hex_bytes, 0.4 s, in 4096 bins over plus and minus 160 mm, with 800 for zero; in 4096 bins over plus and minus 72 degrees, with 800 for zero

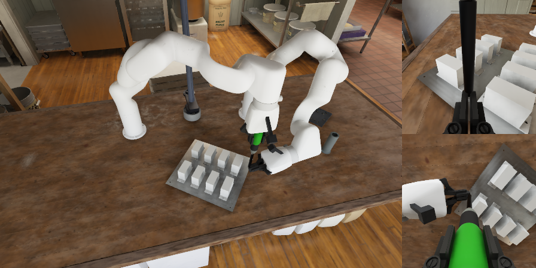R 203 589 565, 2 100 -1, -99 1 -17, 34. L 228 784 573, -94 25 -21, -22 -1 97, 2. Camera 1624, 0 71 70, 100 0 0

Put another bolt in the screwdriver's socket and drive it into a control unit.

7FF7FD8047F87F989AFFF800800800800800800FFF
